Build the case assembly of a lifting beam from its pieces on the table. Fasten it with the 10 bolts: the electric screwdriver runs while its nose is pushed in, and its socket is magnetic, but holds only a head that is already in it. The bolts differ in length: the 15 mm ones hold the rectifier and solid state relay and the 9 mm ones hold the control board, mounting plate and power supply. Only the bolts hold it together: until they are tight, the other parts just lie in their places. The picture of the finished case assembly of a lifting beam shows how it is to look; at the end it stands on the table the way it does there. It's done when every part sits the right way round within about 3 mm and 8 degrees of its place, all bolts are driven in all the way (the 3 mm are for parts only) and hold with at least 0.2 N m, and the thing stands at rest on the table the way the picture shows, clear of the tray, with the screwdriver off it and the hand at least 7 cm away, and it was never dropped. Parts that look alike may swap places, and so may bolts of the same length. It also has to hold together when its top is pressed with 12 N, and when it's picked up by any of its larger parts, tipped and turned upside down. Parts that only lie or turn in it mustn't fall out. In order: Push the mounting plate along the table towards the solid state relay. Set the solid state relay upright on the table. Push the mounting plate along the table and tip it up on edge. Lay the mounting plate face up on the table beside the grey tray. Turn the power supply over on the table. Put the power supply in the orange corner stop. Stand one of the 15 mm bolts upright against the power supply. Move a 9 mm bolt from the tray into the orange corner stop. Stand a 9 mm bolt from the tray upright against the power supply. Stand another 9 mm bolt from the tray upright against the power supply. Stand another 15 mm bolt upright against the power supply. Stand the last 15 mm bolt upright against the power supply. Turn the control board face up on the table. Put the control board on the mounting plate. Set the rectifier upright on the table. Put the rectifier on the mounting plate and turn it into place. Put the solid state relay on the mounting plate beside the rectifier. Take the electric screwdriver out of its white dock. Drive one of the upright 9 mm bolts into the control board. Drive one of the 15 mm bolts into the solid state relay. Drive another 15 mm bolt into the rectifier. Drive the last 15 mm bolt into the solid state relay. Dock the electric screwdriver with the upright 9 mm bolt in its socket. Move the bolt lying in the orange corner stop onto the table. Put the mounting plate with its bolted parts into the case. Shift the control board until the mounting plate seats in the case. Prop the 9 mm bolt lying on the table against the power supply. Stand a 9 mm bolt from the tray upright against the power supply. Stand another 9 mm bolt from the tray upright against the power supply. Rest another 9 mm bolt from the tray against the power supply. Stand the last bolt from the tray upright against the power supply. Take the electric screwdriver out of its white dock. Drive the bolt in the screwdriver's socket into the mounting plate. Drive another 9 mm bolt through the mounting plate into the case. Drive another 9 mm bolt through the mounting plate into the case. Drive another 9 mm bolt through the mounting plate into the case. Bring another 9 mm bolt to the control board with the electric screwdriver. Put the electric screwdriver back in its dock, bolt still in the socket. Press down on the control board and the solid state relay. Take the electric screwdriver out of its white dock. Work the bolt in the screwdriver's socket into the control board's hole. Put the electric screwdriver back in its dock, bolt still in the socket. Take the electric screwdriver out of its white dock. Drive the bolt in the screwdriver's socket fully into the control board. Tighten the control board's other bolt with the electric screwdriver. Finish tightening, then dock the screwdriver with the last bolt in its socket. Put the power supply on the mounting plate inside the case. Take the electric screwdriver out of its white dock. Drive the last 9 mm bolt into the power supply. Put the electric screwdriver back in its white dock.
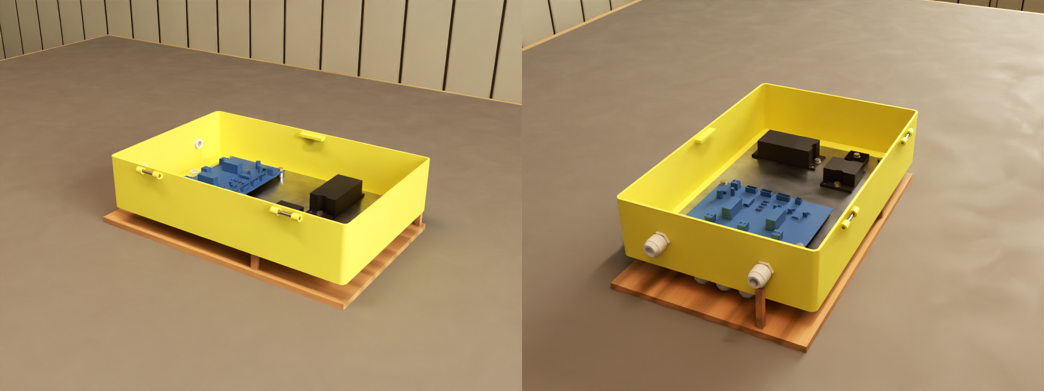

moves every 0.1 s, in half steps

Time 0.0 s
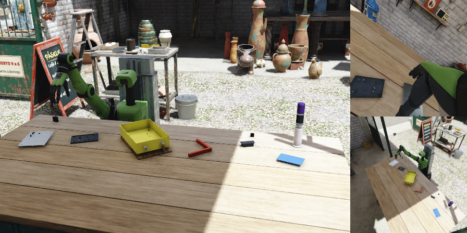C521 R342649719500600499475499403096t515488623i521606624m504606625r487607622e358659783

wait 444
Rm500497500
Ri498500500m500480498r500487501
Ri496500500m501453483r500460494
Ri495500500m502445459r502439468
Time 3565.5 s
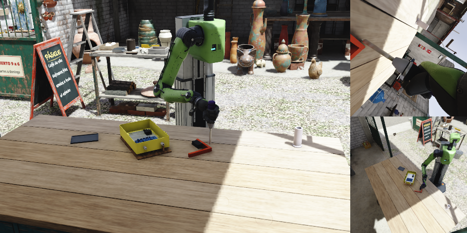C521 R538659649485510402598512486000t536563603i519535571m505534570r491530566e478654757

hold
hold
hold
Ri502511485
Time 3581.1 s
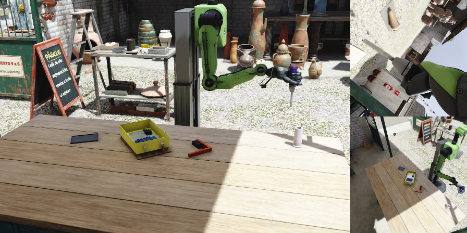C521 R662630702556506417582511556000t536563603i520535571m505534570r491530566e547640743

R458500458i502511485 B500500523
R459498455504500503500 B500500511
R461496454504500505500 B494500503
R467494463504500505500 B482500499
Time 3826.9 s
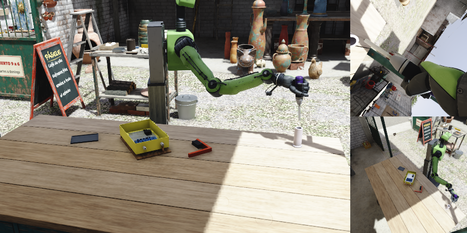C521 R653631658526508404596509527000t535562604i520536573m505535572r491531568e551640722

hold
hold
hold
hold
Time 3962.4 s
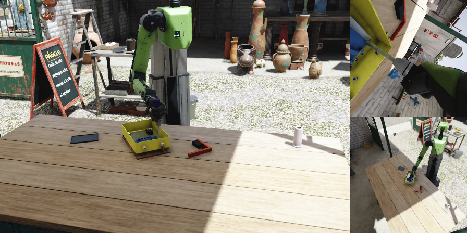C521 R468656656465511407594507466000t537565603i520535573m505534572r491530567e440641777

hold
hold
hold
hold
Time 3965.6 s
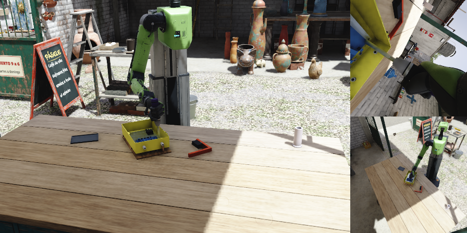C521 R467656657468508406595501468000t537565602i519535573m505534572r491530567e437640779

Rt497509494i503510481
hold
hold
hold
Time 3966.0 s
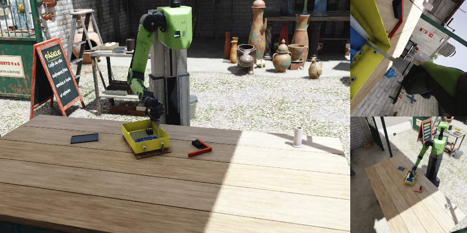C521 R467656657468508406595501468000t537565602i520535573m505534572r491530567e437640779

Rm501511483
hold
hold
hold
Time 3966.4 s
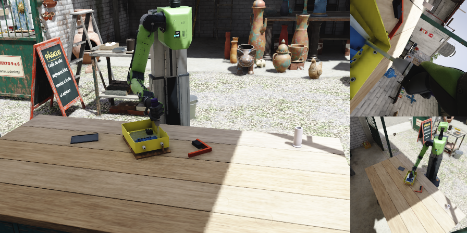C521 R466656657468508406595501468000t537565602i520535573m506534572r491530567e437640779

Rr498513484
hold
hold
hold
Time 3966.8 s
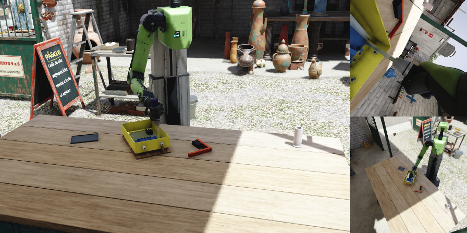C521 R466656657468508406595501468000t537565602i520535573m506534572r491530567e437640779

hold
Rm500511484
Ri502510481
Rr499513484
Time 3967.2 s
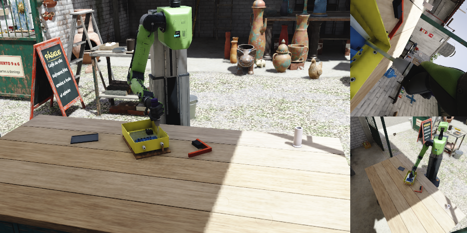C521 R466656657468508406595501468000t537565602i520535573m506534572r491530567e437640779

hold
hold
hold
hold
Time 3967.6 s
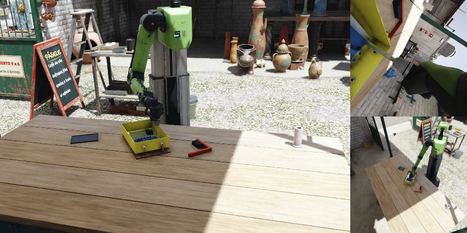C521 R466656657468508406595501468000t537565602i519535573m506534572r491530567e437640779

hold
hold
hold
R497504508
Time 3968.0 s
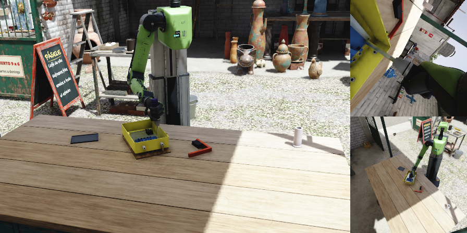C521 R466656657468508406595501468000t537565602i519535573m506534572r491530567e437640779

hold
hold
hold
Rm500511483
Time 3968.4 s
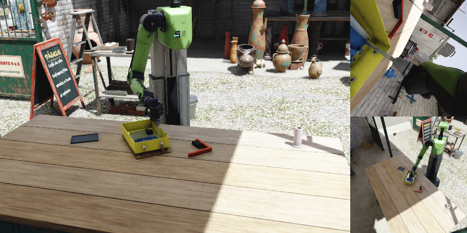C521 R466656657468508406595501468000t537565602i519535573m506534572r491530567e437640779

hold
hold
hold
hold
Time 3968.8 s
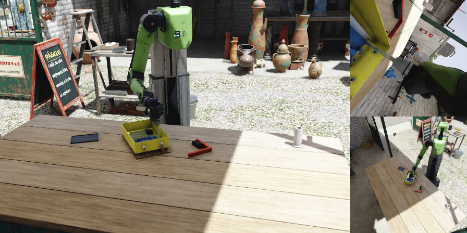C521 R466656657468508406595501468000t537565602i519535573m506534571r491530567e437640779

hold
hold
Rr499513483
hold
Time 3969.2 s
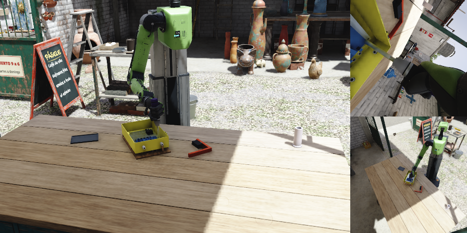C521 R466656657468508406595501468000t537565602i519535573m506534571r491530567e437640779

Ri503510481
hold
Rm499511484
hold
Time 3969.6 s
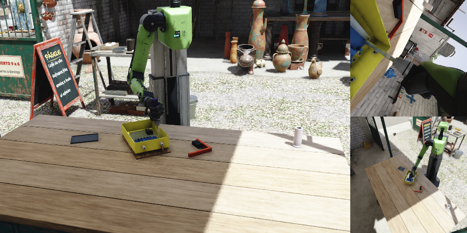C521 R466656657468508406595501468000t537565602i520535572m505534571r491530567e437640779

hold
Rm500511484
hold
hold
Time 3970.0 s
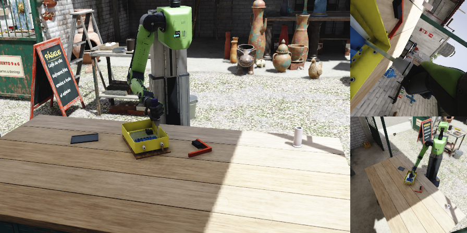C521 R466656657468508406595501468000t537565602i520534572m505534571r491530567e437640779

hold
hold
Rr500513484
hold
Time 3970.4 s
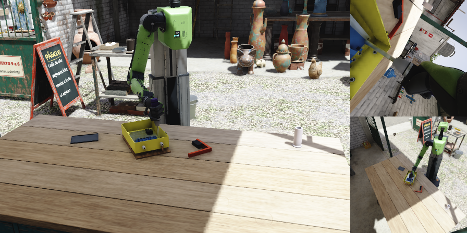C521 R466656657468508406595501468000t537565602i520534572m505534571r491530567e437640779

hold
Rr499513484
hold
Ri502510481m501511484
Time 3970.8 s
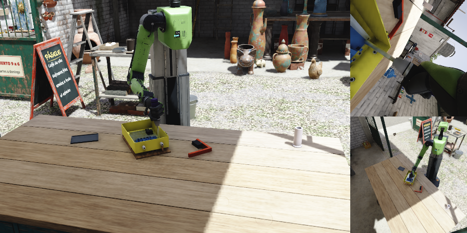C521 R466656657468508406595501468000t537565602i520534572m505534571r492530567e437640779

hold
hold
hold
hold
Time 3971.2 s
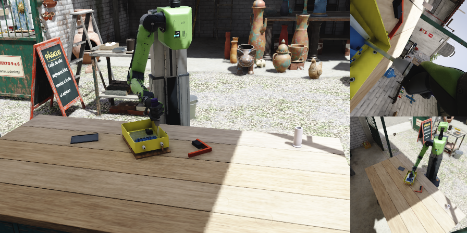C521 R466656657468508406595501468000t537565602i519535572m506534571r492530567e436640779

hold
hold
Rr498513484
hold
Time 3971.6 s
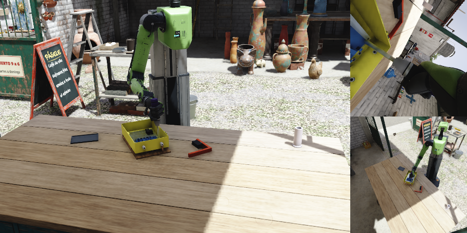C521 R466656657468508406595501468000t537565602i519534572m506533571r491530567e436640779

hold
Rm500511485
hold
hold
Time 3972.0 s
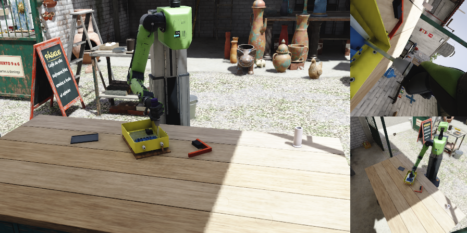C521 R466656657468508406595500468000t537565602i519535572m506534571r491530567e436640779

hold
Rr499513485
hold
hold
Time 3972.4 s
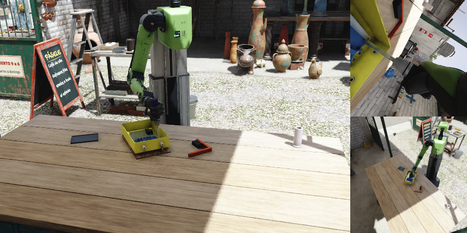C521 R466656657468508406595500468000t537565602i519535572m506534571r491530567e437640779

hold
R497504508496498500500
R497504508495496498500
R495506509495496498500
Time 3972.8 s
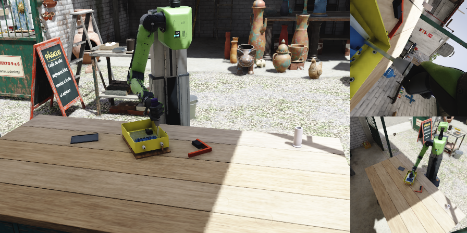C521 R466656657468507405595500468000t537565602i519534572m506534572r491530567e436640779

R494506512494496496500
R494506512494496496500
R493506512494496496500
R493506512494496496500
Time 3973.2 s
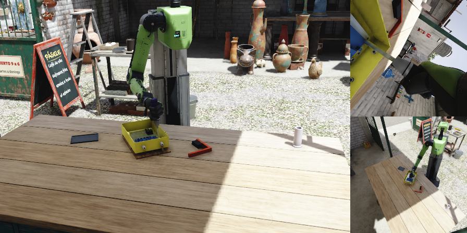C521 R466656658470506405595498469000t537565602i519535573m506534572r491530567e436640780

R493506512492494497500i503510481
R493506512492494497500
R492506515491494495500
R490506516
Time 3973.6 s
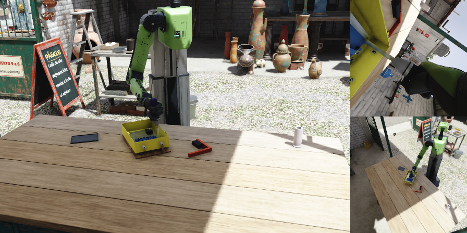C521 R466656658471504404595496471000t537565602i520535573m506534572r491530567e435640780

R490508516491494495500r499512484
R490508516m499511484r499512483
hold
hold
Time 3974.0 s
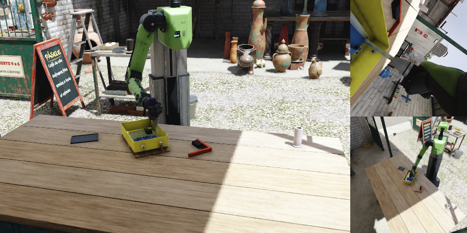C521 R465655659472503404596495472000t537565602i520535573m505534572r491530568e433640781

Rm500511484
R496508506
hold
hold
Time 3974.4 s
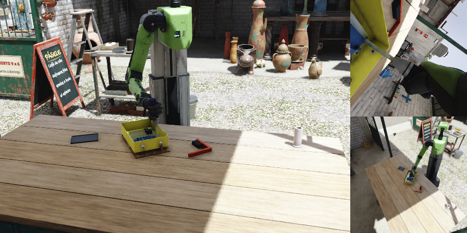C521 R465656659472503404596495472000t537565602i520535573m505534572r491530568e434640781

hold
Rm500511483r499512482
hold
hold
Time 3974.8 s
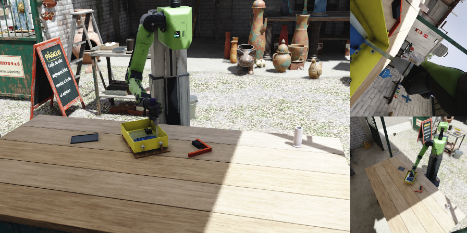C521 R465656659472503404596495472000t537565602i520535573m505534572r491530567e433640781

hold
Rm501511483
hold
hold
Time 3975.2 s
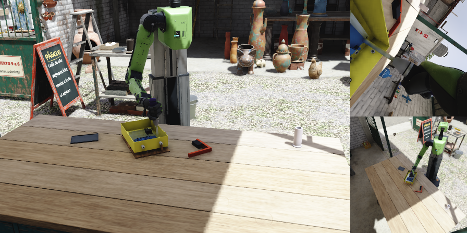C521 R465656659472503404596495472000t537565602i520534573m506534572r491530567e433640781

hold
Ri502510481
hold
hold
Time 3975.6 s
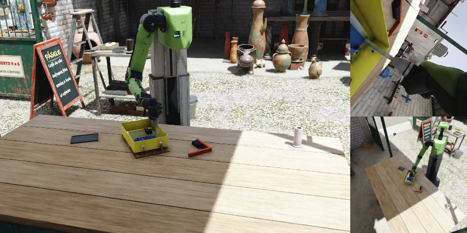C521 R465656659472503404596495472000t537565602i519534572m506534572r491530567e433640781

hold
hold
hold
Rm500511483
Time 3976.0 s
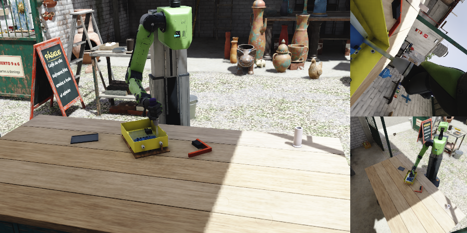C521 R465656659472503404596495472000t537565602i519534572m506534572r491530567e434640781

hold
Rr500512482
hold
hold
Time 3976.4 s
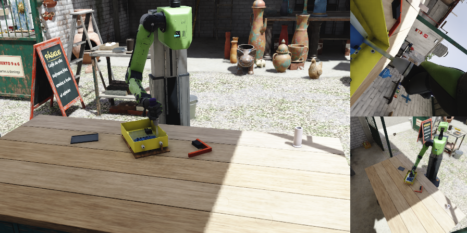C521 R465656659472503404596495472000t537565602i519534572m506534572r491530567e434640781

Rr499512482
hold
hold
hold
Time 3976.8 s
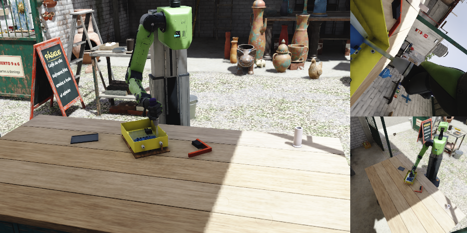C521 R465656659472503404596495472000t537565602i519534572m506534572r491530567e433640781

hold
hold
hold
Rm500511484r499513485
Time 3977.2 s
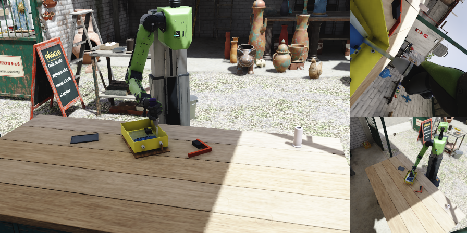C521 R465656659472503404596495472000t537565602i519534572m506534572r491529565e433640781

hold
hold
hold
hold
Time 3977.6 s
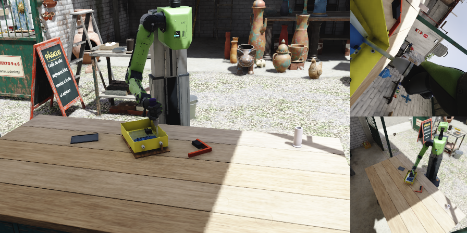C521 R465656659472503404596495472000t537565602i519534572m506534572r492529565e434640781

Rr498514486
hold
hold
hold
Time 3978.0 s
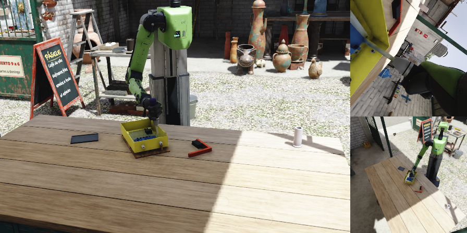C521 R465656659472503404596495472000t537565602i519535573m505534572r491529565e434640781

Rr499514487
hold
hold
hold
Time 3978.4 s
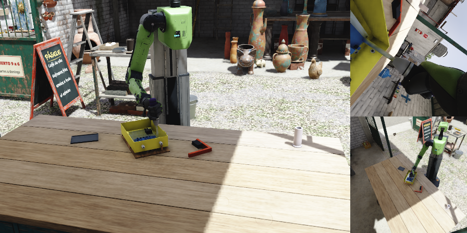C521 R465656659472503404596495472000t537565602i519535573m505534572r491529565e434640781

hold
hold
hold
Rr498514487
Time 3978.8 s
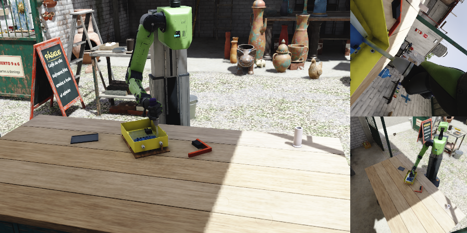C521 R465655659472502404596495472000t537565602i519535573m505534572r491529565e434640781

hold
hold
hold
Rr499514488
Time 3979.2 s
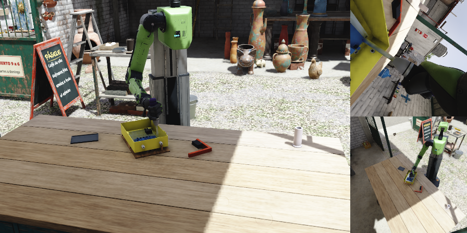C521 R465656659472502404596495472000t537565602i519535573m505534572r491529566e434640781

Rt497508495
hold
hold
Rm500511483
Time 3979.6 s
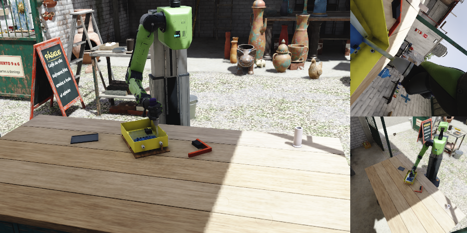C521 R465655659472502404596495472000t537565602i519535573m505534572r491530566e434640781

hold
Ri503510481
hold
hold
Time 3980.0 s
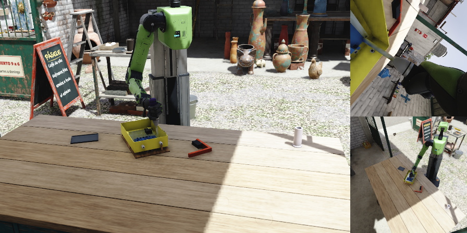C521 R465655659472502404596495472000t537565602i520535573m505534572r491530566e434640781

hold
hold
hold
hold
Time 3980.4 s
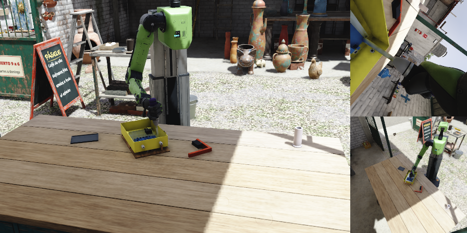C521 R465655659472502404596495472000t537565602i520535573m505534572r491530566e434640781

hold
hold
hold
hold
